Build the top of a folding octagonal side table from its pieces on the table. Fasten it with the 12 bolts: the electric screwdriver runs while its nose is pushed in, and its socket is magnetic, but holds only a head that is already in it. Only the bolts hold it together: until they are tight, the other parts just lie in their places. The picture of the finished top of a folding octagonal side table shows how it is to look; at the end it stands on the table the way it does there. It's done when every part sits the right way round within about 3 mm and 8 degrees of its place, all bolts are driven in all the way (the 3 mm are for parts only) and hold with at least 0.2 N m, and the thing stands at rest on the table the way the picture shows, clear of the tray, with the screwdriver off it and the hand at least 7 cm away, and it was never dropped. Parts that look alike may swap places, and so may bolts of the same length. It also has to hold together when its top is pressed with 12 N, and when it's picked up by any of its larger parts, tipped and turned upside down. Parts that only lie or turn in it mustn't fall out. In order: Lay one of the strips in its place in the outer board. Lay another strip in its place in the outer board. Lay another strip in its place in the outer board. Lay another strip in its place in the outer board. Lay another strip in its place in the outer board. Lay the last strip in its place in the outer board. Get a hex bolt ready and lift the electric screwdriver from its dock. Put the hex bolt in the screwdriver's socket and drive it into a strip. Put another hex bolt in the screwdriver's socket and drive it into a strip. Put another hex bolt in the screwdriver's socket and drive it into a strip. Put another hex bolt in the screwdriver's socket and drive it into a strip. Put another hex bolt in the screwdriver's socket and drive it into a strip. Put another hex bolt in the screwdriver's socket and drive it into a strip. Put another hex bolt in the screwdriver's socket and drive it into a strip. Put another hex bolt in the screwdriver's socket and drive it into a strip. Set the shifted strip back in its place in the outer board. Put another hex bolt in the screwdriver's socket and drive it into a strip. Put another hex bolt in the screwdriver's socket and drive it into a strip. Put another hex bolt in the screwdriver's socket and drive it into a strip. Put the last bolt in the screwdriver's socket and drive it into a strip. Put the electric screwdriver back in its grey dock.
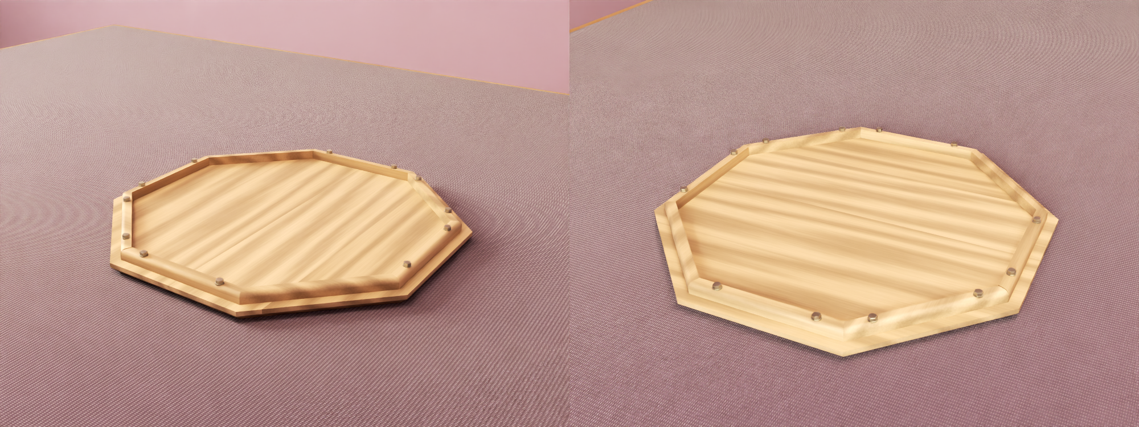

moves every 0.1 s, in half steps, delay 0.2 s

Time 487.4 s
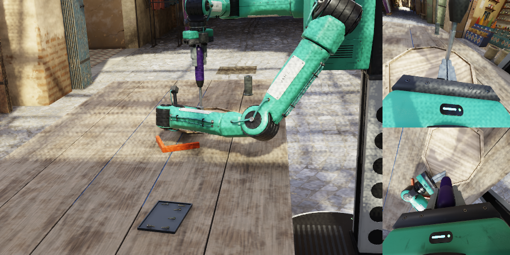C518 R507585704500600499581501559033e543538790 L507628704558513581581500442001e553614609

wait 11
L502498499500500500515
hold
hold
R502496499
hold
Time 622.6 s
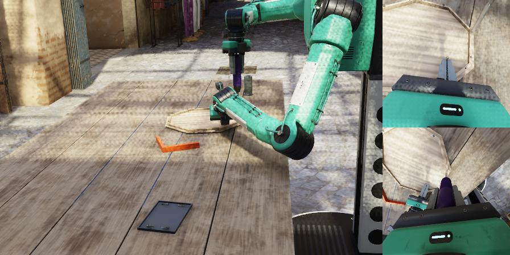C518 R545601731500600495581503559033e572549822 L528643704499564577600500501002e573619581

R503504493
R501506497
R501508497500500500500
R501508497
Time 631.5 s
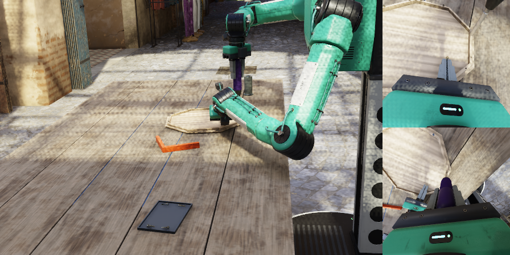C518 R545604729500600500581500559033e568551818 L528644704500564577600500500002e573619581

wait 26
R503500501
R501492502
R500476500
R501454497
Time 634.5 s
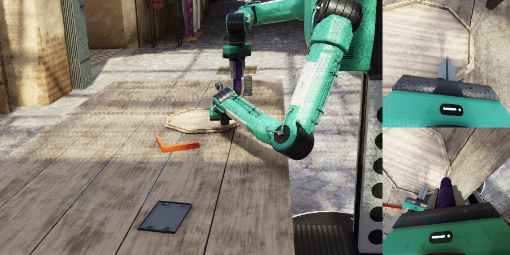C518 R545604729500600500581500559033e568551819 L528644704500564577600500500002e573619581

R494432490
R477422481
R453422470e458456467 L499502498
R431438458 L499492498e496492500
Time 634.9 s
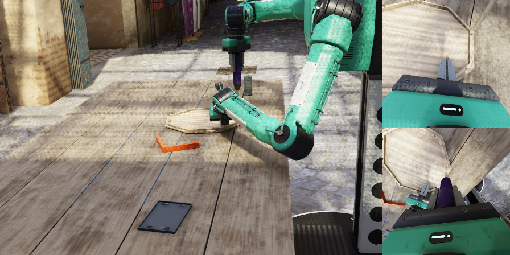C518 R544595729500600500581500559033e567546818 L528644704500564577600500500002e573619581

R416458448 L492482498503504498500
R411476444 L478470499516516495500
R415490442 L464466499525526491500
R420492446 L451462500536532489500
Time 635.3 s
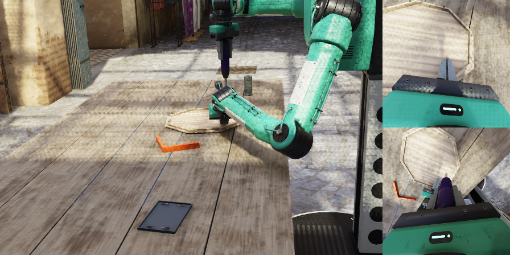C518 R528582719501600500581500559033e553538805 L527641704503562578600499498002e570617580

R430496456 L446462503542534488500
R444498467 L448464504546530490500
R460502478 L457466506542524492500
R477504486 L467474504536518494500
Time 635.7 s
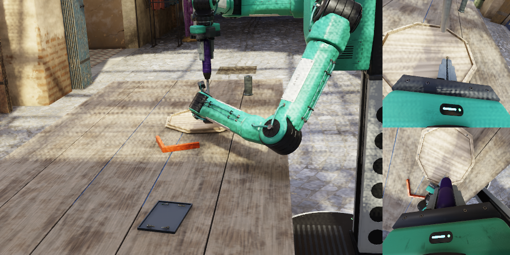C518 R512581709501600500581499559033e546537795 L517635704524542587597495476002e564615584

R489506493 L475480501526512496500
L484486501518508498500
L491490501509504499500
L500496500504502500500
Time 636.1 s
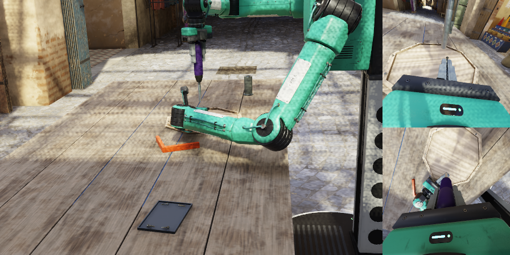C518 R506582705500600500581500559033e543538789 L508629704539515591592499461002e560617597

hold
L503500501
hold
hold
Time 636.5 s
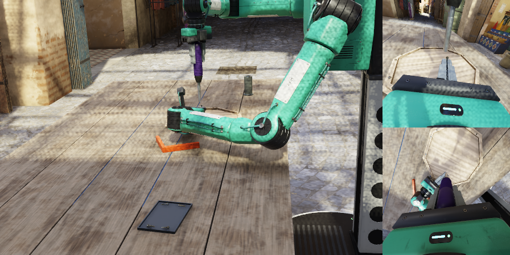C518 R506582705500600500581500559033e543538789 L507628704540512591592500460002e560617598

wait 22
R505500497
R507504493
R510508494
R508508495
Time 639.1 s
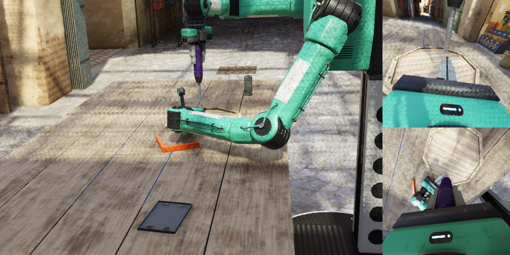C518 R506583705500600500581500559033e543538789 L507628704540512591592500460002e560617598

R507506496
R505504497
R503506501
R503508501
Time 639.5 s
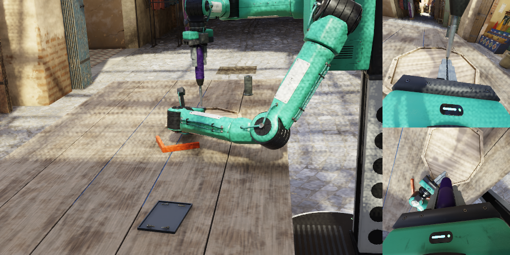C518 R507585704500600500581500559033e543540789 L507628704540512591592500460002e560617598

R503510501
R503514501
R503512501
R503506501
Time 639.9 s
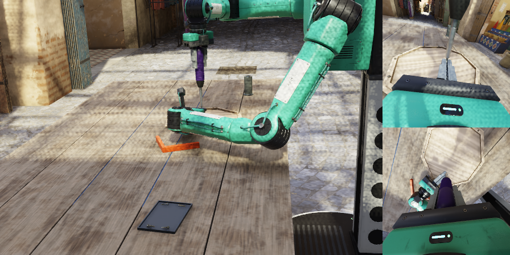C518 R507587704500600500581500559033e543540789 L508629704540513591592500460002e560617598

R504500500
R504494500
R503494498
R502498499
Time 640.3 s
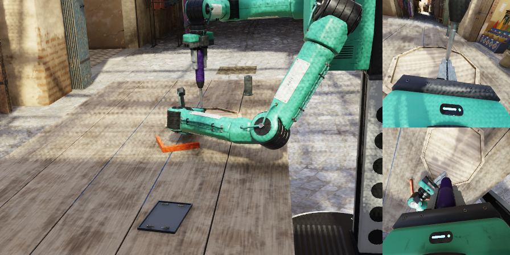C518 R507587704500600500581500559033e543540789 L507629704540512591591500460001e560617598

hold
hold
hold
hold
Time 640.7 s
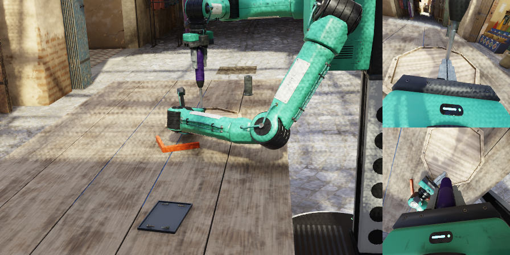C518 R507587704500600500581500559033e543540789 L507629704540512591592500460001e560617598

hold
hold
hold
hold
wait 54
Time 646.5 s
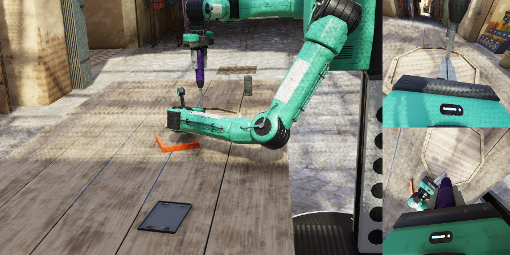C518 R507587704500600500581500559033e543540789 L507628704540512591592500460001e560617598

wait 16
L503498501500500500515
hold
hold
hold
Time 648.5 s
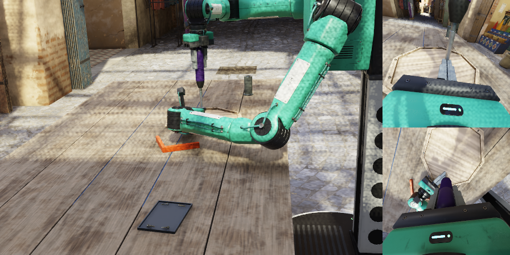C518 R507587704500600500581500559033e543540789 L507628704540512591592500460009e560617598

L502498499498500501508
L499496494495500503500
L493492485489500505500
L490490476481500512500
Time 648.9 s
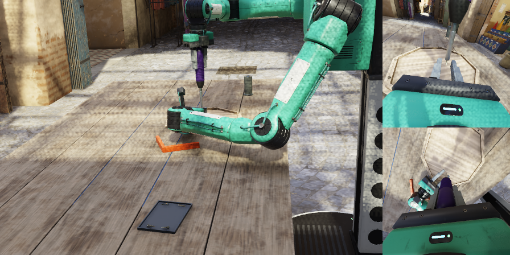C518 R507587704500600500581500559033e543541789 L507628704540512591592500460024e560617598

R504496500 L487488468473502521500
R511496503 L489490464468506532500
R520496509497500499500 L495492465464510541500
R535498518493500500500 L501496471466514544500
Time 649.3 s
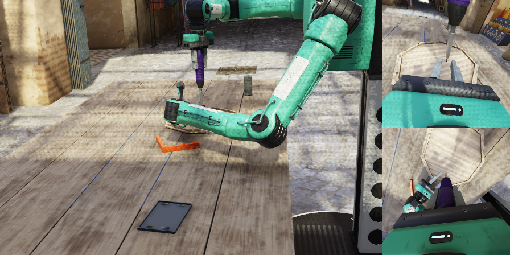C518 R507587704500600500581500559033e543541789 L505627698538532587591504458024e554610589

R553500528491500501500 L502500477467518546500
R569504535488500500500 L505502481467524546500
R578508539486500500500 L507502484469528545500
R584510540484500501500 L509502485470530542500
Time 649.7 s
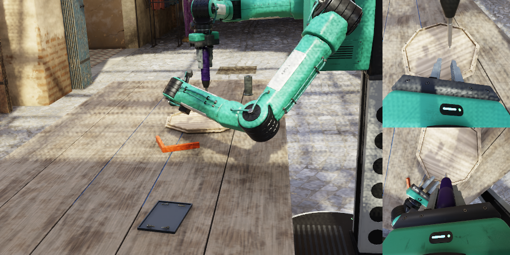C518 R514588707500600496581503559033e547542796 L504627693532560573583519448024e549603584

R585512539484500501500 L510504486469532541500
R580516535486500500500 L510506486468534539500
R568520530487500498500 L511508488467536534500
R553522524490500499500 L510510486465538531500
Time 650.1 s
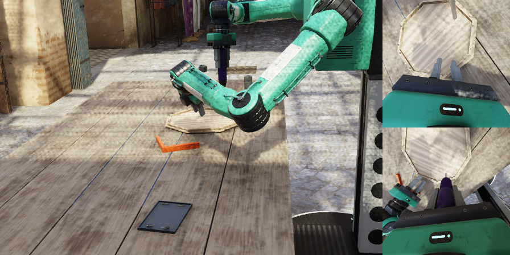C518 R531591716499599484581510558033e561548812 L506628690522584550560528425024e542595584

R538520516494500499500 L509510488466538528500
R524516509497500499500 L506512487467536523500
R511510503 L507516489469534519500
R504504500 L506524491475528516500
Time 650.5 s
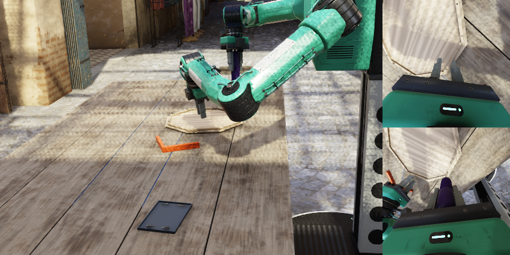C518 R544596722500597476581514557033e573552822 L508630687508598519527516405024e533588590

L506528494480520510500
L504524495489510505500
L504516495
L503508498
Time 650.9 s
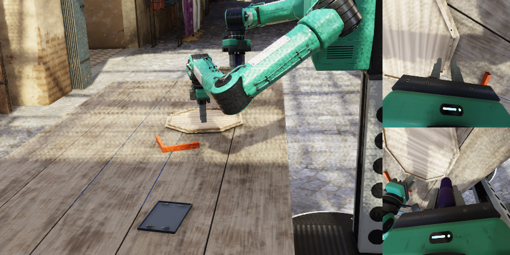C518 R544598722499597476581515557033e574553822 L509636685501600500508500400024e531586595

hold
hold
hold
hold
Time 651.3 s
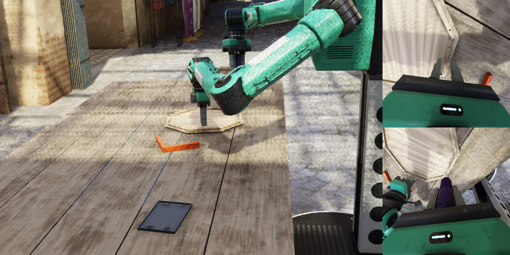C518 R544598722499597476581515557033e574553822 L509638685500600500508500400024e531587595

hold
hold
hold
hold
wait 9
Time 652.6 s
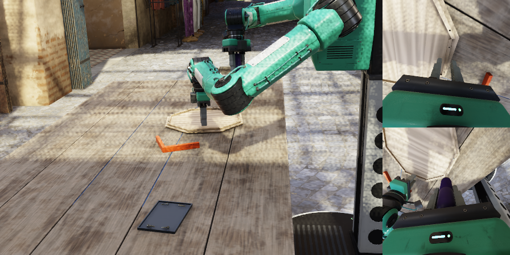C518 R544598722499597476581515557033e574553822 L509638685500600500508500400024e531587595

hold
hold
hold
hold
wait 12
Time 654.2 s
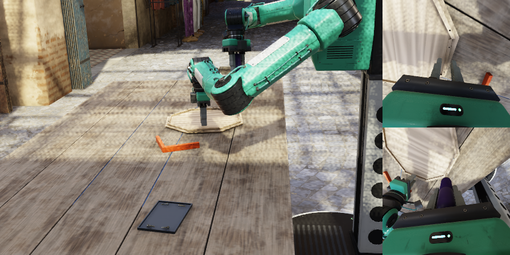C518 R544598722499597476581515557033e574553822 L509638685500600500508500400024e531587595

hold
hold
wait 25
L502502499501500502500
L499508498500500504500
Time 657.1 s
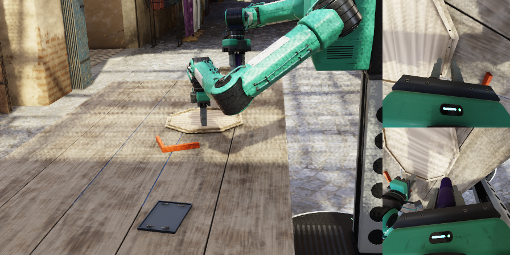C518 R544598722499597476581515557033e574553822 L509638685500600500508500400024e531587595

L499512498
L499512498
L501512497
L501510497
